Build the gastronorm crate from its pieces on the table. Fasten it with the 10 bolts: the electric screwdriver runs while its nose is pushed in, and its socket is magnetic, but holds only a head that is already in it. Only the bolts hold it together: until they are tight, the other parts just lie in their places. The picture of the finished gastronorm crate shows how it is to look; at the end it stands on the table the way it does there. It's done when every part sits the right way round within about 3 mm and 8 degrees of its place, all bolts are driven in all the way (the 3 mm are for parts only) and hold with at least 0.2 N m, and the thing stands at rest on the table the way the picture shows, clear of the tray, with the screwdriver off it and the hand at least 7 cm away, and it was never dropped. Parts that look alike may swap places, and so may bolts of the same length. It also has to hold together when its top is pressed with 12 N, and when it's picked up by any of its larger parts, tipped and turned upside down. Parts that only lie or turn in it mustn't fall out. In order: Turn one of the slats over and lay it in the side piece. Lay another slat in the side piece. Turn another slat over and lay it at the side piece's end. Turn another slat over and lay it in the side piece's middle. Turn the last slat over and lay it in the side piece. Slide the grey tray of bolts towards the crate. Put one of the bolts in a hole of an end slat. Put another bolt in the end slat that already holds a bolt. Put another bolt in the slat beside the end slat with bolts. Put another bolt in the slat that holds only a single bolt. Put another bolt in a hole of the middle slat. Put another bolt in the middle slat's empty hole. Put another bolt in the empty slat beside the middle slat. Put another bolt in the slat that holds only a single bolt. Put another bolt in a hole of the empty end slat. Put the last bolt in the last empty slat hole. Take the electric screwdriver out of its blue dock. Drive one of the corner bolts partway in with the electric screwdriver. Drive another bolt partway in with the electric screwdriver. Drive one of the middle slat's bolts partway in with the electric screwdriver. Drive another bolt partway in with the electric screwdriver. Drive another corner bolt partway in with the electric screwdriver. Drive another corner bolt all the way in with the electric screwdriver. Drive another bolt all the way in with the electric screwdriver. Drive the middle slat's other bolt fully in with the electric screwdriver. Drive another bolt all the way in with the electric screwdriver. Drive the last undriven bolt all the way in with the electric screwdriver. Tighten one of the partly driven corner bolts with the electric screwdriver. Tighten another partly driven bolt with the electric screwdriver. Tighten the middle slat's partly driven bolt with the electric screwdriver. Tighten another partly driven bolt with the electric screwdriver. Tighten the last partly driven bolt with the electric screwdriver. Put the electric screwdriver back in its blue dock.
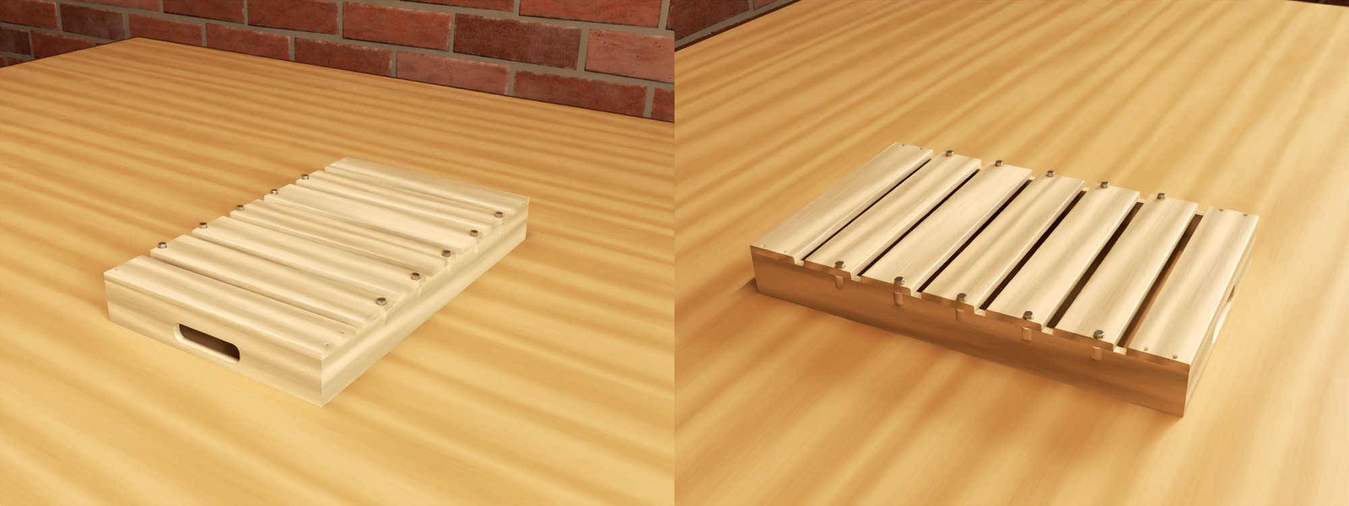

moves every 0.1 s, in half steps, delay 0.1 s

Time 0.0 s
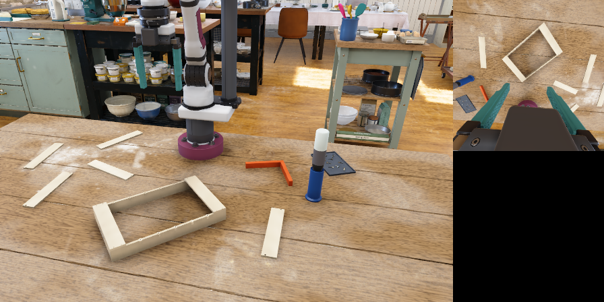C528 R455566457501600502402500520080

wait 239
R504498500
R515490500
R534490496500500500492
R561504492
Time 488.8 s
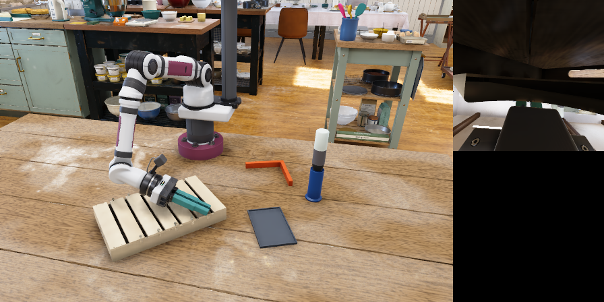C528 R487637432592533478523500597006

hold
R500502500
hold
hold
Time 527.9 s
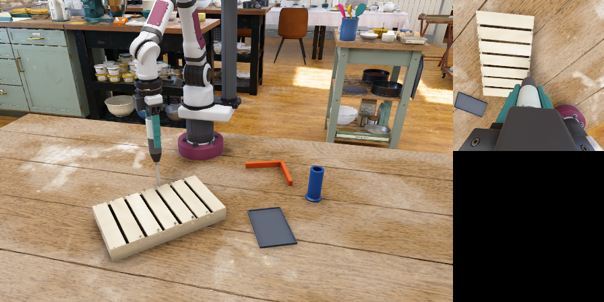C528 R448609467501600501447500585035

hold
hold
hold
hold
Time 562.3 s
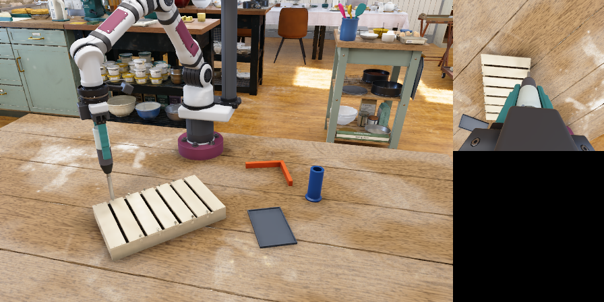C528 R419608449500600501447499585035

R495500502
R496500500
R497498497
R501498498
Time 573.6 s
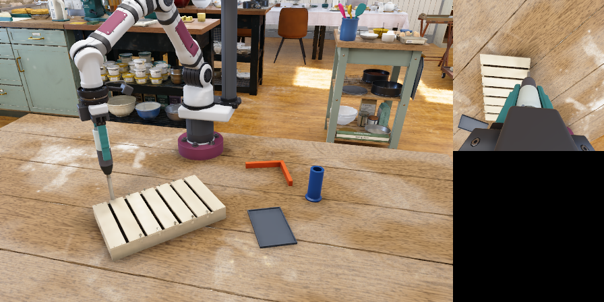C528 R419609450500600501447499585035

R522498500499500513500
R524500499500500515500
R527500498500500517500
R528502500500500517500
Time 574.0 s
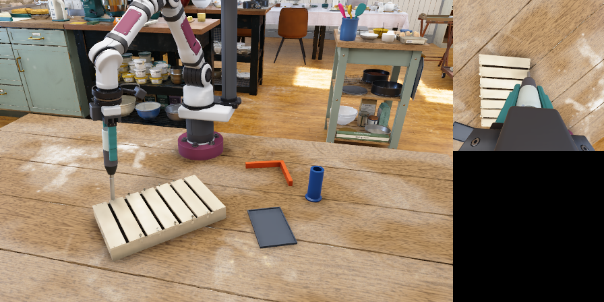C528 R423610450488599501448492585035

R528504500498500516500
R528504500500500515500
R528506500500500515500
R528506500500500517500
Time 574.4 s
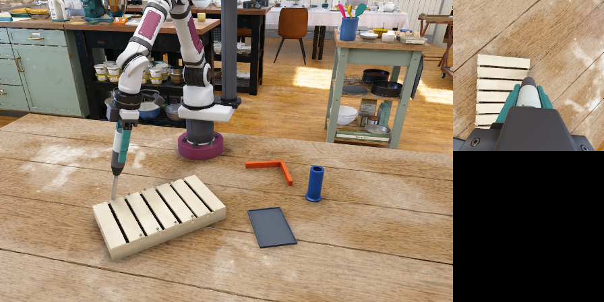C528 R428611450473596501450485585035

R528506500499500514500
R523504501498500516500
R517498500499500513500
R510490497
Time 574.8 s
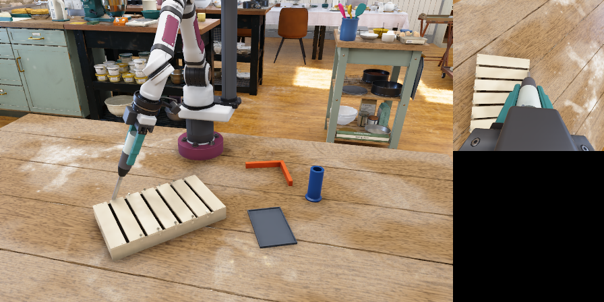C528 R432612450459591500452478585035

R507482488501500498500
R506478474500500489500
R514480454501500481500
R522482433501500477500
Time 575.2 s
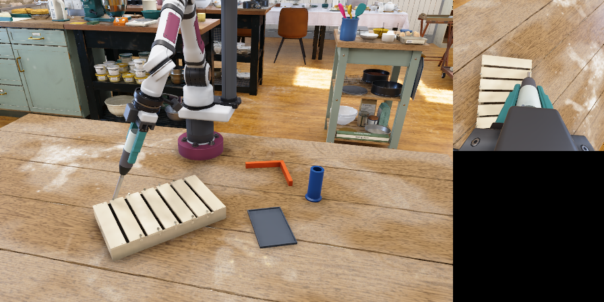C528 R434609446463593501452480585035

R529484421499500476500
R532488418499500476500
R531492416499498476500
R529494417498498478500
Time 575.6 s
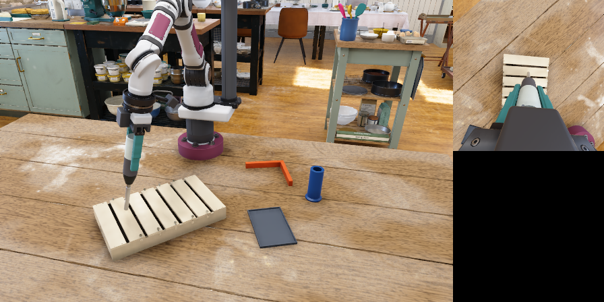C528 R441606430480598502449488585035

R526496424496500477500
R519500435496500477500
R511502451497500481500
R503504465499500487500
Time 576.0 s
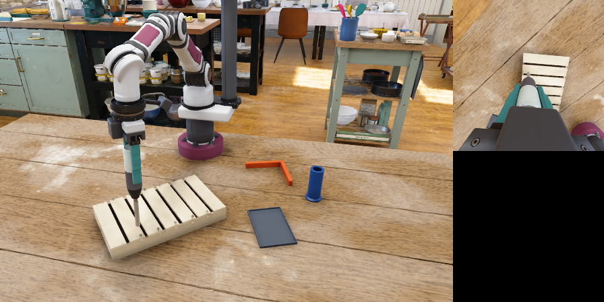C528 R446605416497600502447497585035

R501506481498500493500
R500508494
hold
hold
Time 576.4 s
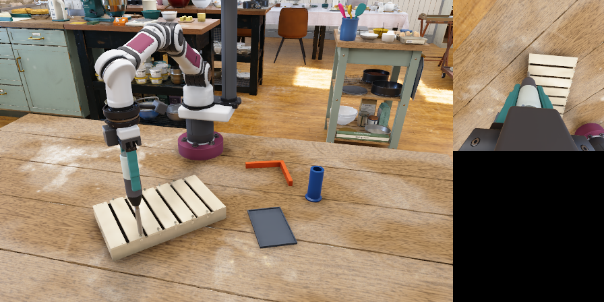C528 R446607412501600501447500585035

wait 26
R498500499
R499502497
R499504497
R501504498
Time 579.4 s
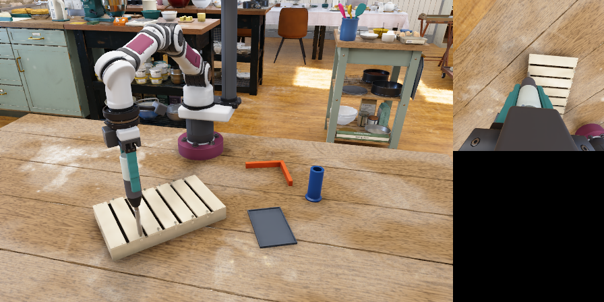C528 R446607412501600501447500585035

R499502497
R500500496
hold
R503498499
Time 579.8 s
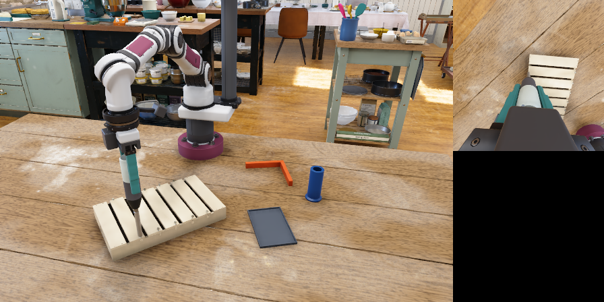C528 R446608412501600501447499585035

R504498501
R503498503
R500498504498500499500
R499498504
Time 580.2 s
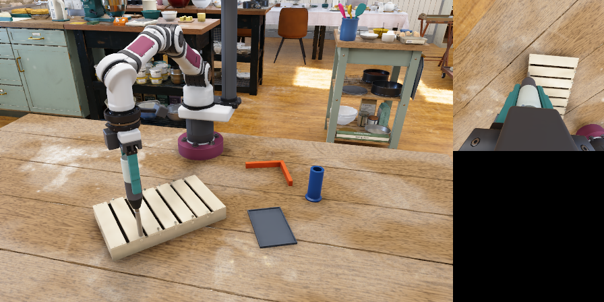C528 R446608412501600501447499585035

R497500503
R494500500
R494500498
R497500497
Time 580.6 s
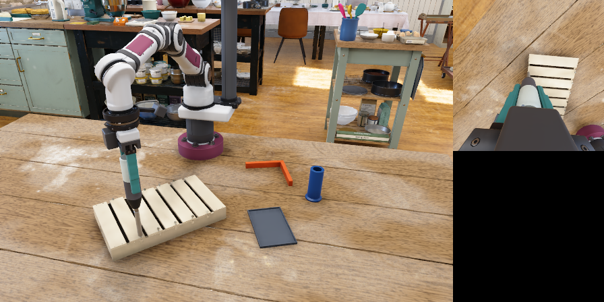C528 R446608412501600501447500585035

R501500498
R503500499
hold
hold
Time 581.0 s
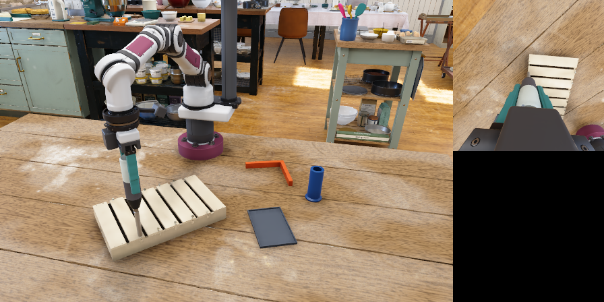C528 R446608412501600501447499585035

hold
hold
hold
hold
hold
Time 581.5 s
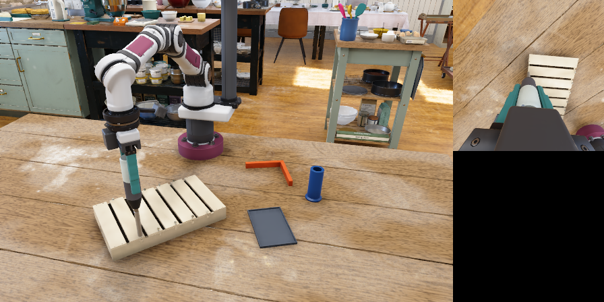C528 R446608412501600501447499585035

hold
hold
R502500501
hold
R501500498
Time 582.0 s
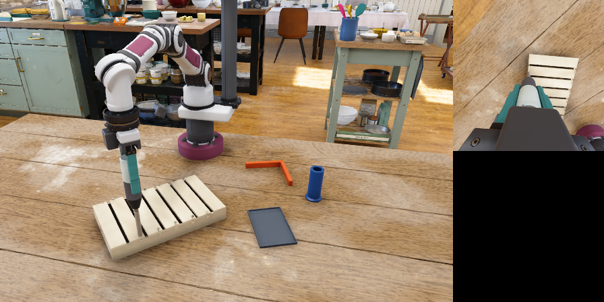C528 R446608412501600501447499585035

R501500498
hold
R502500501
R499502502
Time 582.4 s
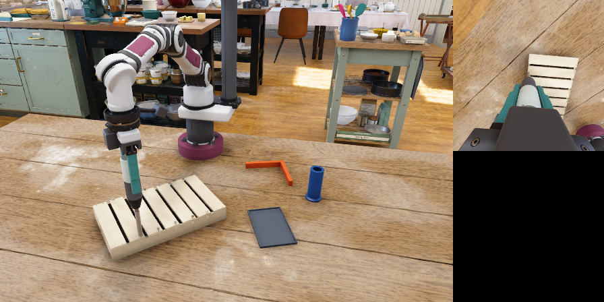C528 R446608412501600501447499585035

R497502503
hold
R498502499
R499502497
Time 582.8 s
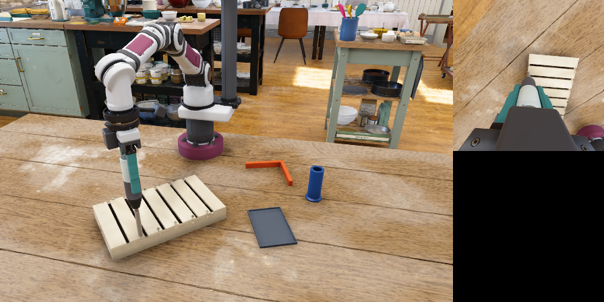C528 R446608412501600501447500585035

hold
R501504498
R502506501
R502508501
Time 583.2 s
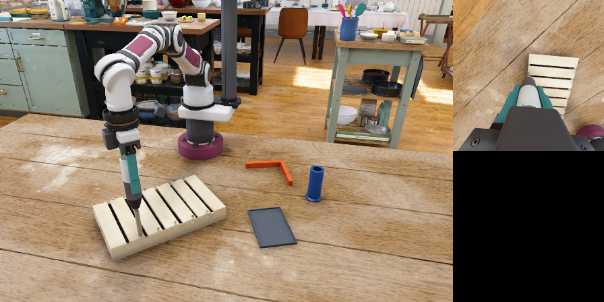C528 R446608412501600501447500585035

R500508500
hold
hold
hold
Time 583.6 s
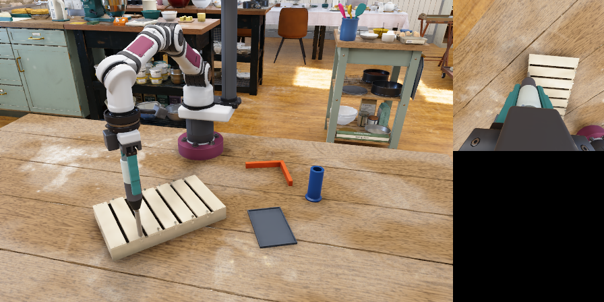C528 R446609412501600501447500585035

hold
hold
R500506500
hold
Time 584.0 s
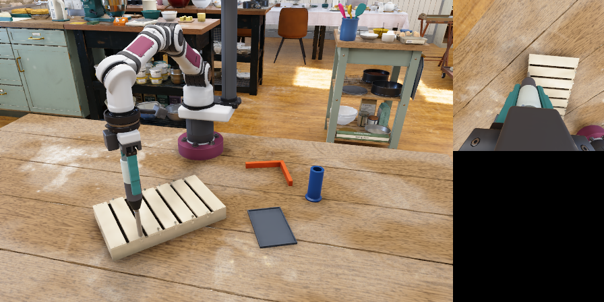C528 R446609412501600501447500585035

hold
hold
R500502500
R500498500
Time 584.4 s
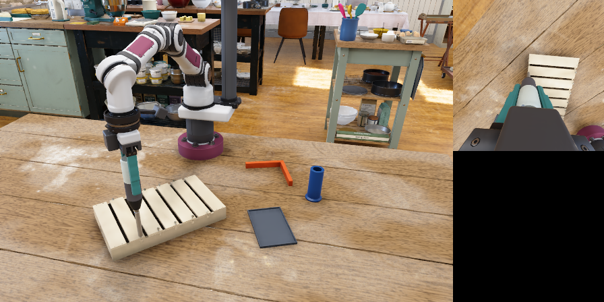C528 R446609412501600501447500585035

R500496500
hold
hold
hold
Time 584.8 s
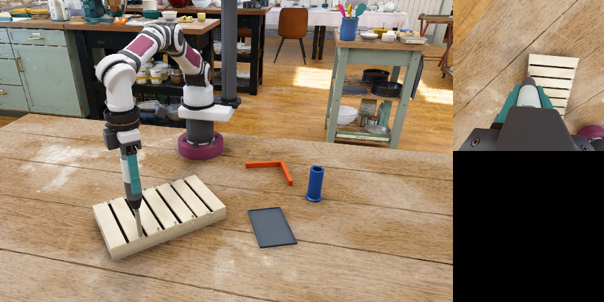C528 R446609412501600501447500585035

hold
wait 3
R500500500
R500502500
R500506500
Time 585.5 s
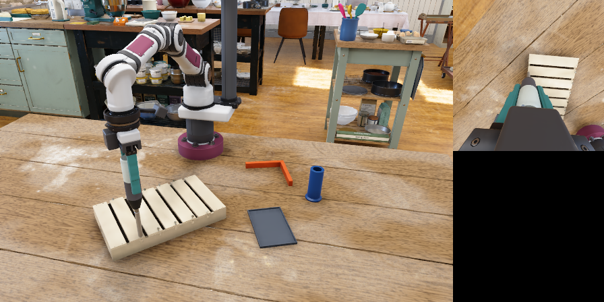C528 R446609412501600501447500585035

R500508500
R500508500
R501508498
hold
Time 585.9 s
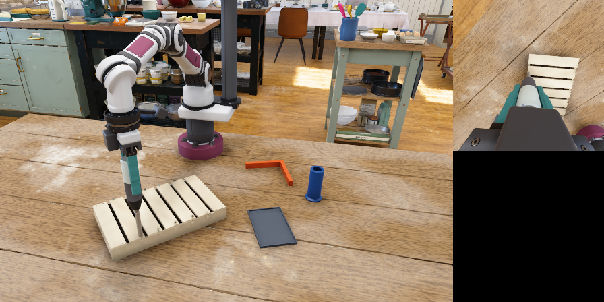C528 R446609412501600501447500585035

R500506500
hold
hold
hold
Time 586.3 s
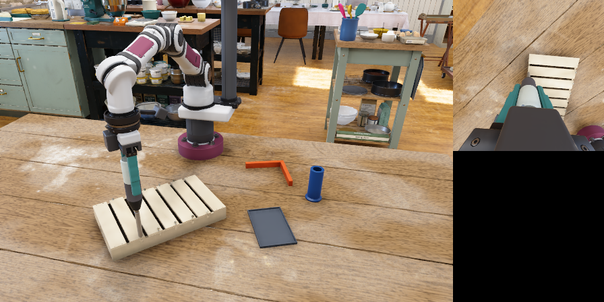C528 R446609412501600501447500585035

hold
hold
hold
R500502500
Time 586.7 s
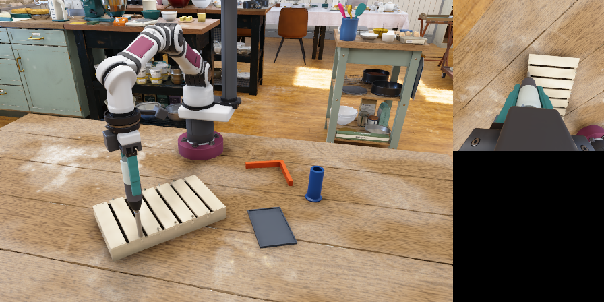C528 R446609412501600501447500585035

R500496500
R500496500
R500498500
hold
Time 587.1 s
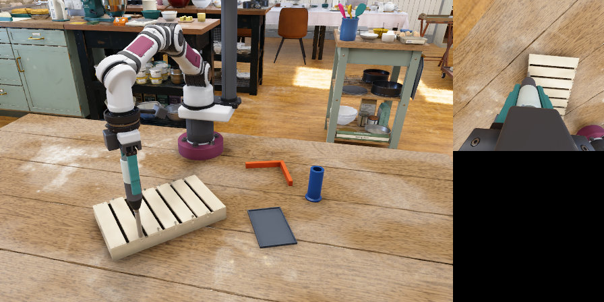C528 R446609412501600501447500585035

hold
hold
hold
hold
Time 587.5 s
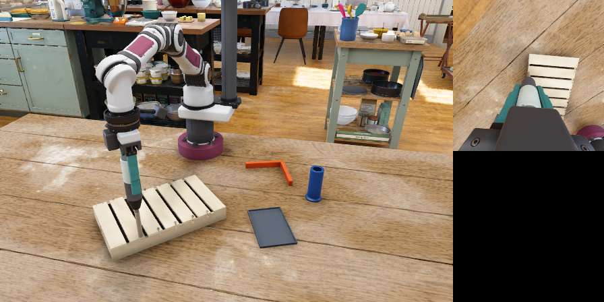C528 R446609412501600501447500585035

hold
hold
R500500500
R500502500
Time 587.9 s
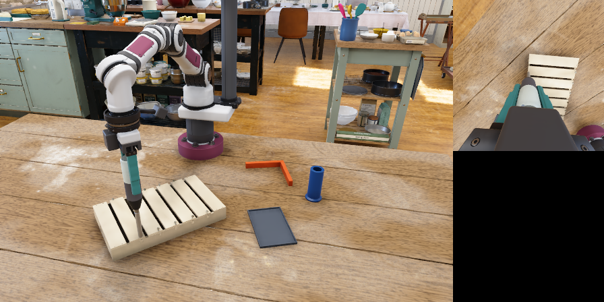C528 R446609412501600501447500585035

hold
hold
hold
hold
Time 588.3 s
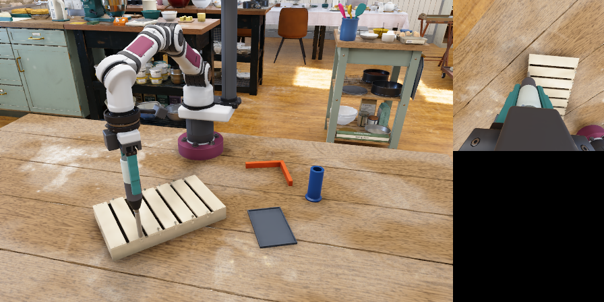C528 R446609412501600501447500585035

hold
hold
hold
hold
R500506500
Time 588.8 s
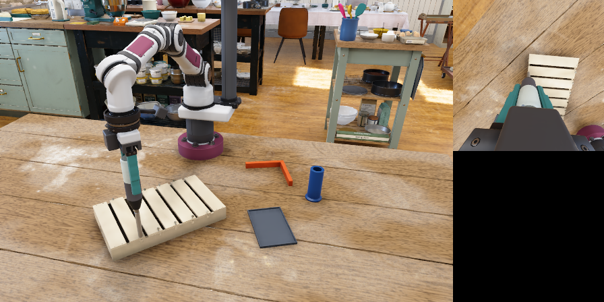C528 R446609412501600501447500585035

R500510500
R500510500
hold
hold
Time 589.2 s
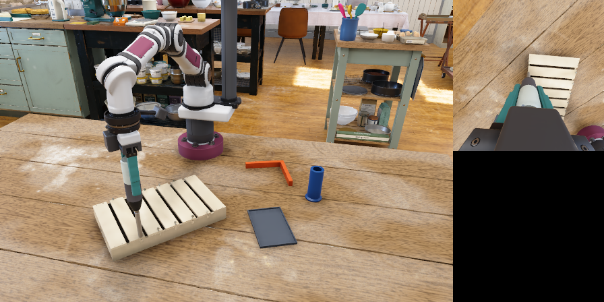C528 R446610412501600501447500585035

hold
hold
hold
hold
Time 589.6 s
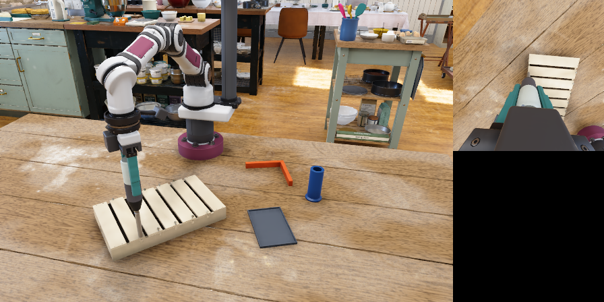C528 R446610412501600501447500585035

R500506500
hold
hold
R500506500
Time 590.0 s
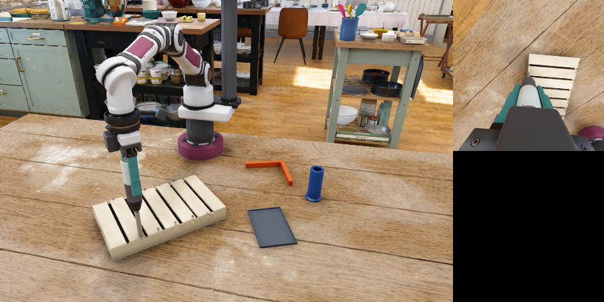C528 R446610412501600501447500585035

R500508500
hold
hold
R498506499
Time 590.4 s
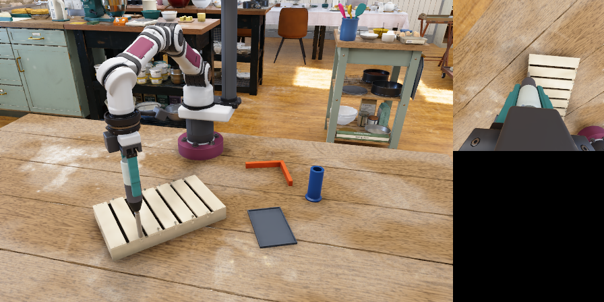C528 R446610412501600501447500585035

hold
hold
R500506500
hold
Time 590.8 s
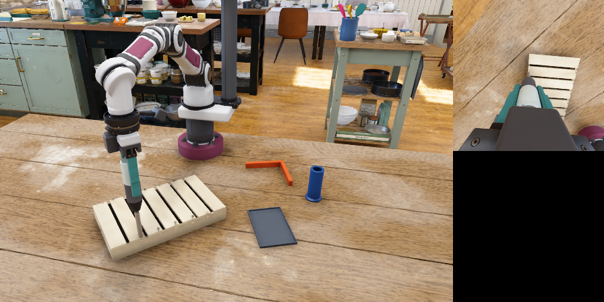C528 R446610412501600501447500585035

R500506500
hold
R500508500
hold
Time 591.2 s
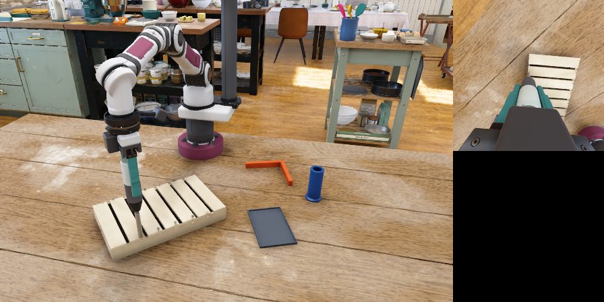C528 R446610412501600501447500585034

hold
hold
hold
hold
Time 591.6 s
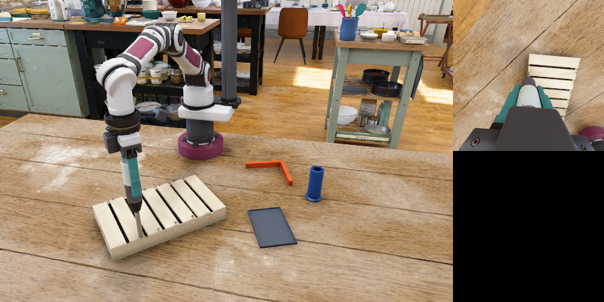C528 R446611412501600501447500585035

hold
R500502500
R500498500
R500496500
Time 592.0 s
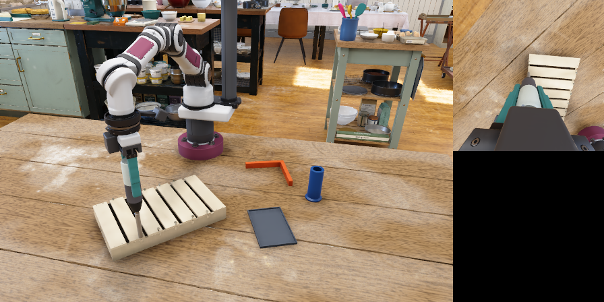C528 R446610412501600501447500585035

hold
hold
hold
hold
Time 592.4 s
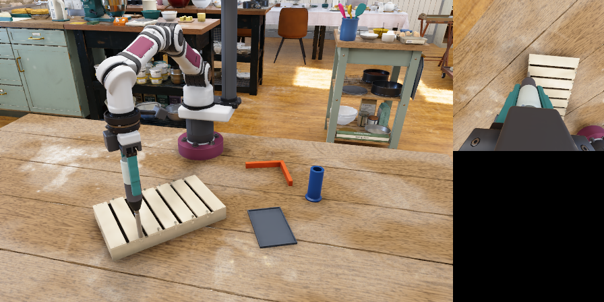C528 R446610412501600501447500585035

hold
hold
hold
hold
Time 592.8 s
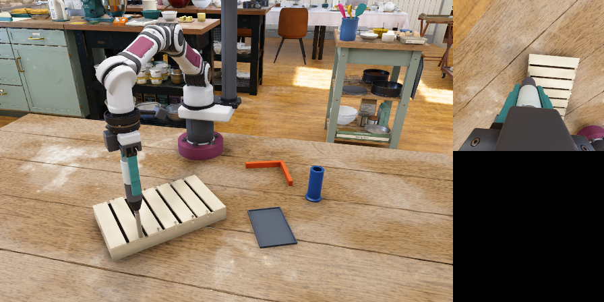C528 R446610412501600501447500585035

hold
R500500500
R501500503499500502500
R509498506498500506500
R516498508494500509500
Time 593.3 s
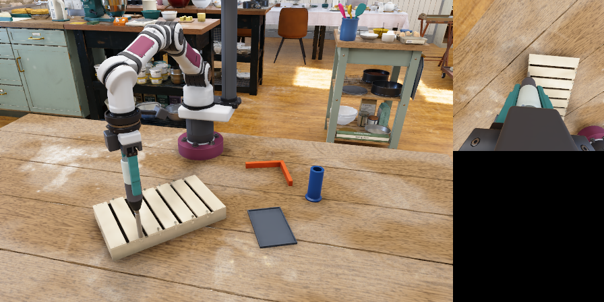C528 R446610413500600500447500585035

R521500513493500512500
R523500513493500512500
R523502511492500514500
R525502512492500514500
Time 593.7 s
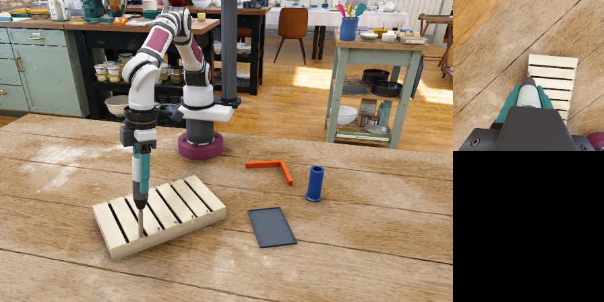C528 R450610415489599494448499585035

R525504514492498514500
R523504513490498513500
R522506515490500513500
R522506515492500514500
